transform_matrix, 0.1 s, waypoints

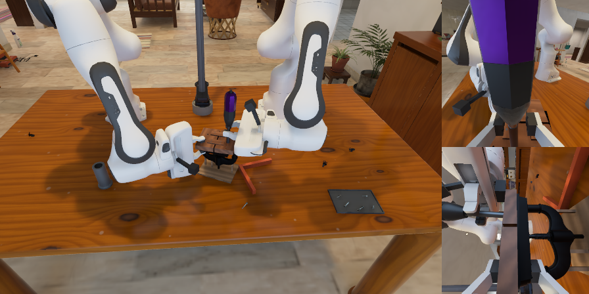R 445 -8 133, -40 92 0, 0 0 -100, 34. L 456 80 203, -28 -96 -5, -96 28 5, 26. Camera 1118 3 669, -78 6 -63, 7 100 1
right matrix: 0.918 0.004 -0.396 0.445 0.396 -0.001 0.918 -0.008 0.003 -1.000 -0.003 0.133; gripper: 0.034
left matrix: 0.033 -0.959 -0.282 0.456 -0.057 0.279 -0.958 0.080 0.998 0.048 -0.045 0.203; gripper: 0.026

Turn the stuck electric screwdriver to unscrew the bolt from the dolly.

right matrix: 0.919 0.011 -0.394 0.446 0.394 -0.005 0.919 -0.010 0.008 -1.000 -0.009 0.133; gripper: 0.000
left matrix: 0.021 -0.867 -0.498 0.456 -0.051 0.496 -0.867 0.080 0.998 0.044 -0.033 0.202
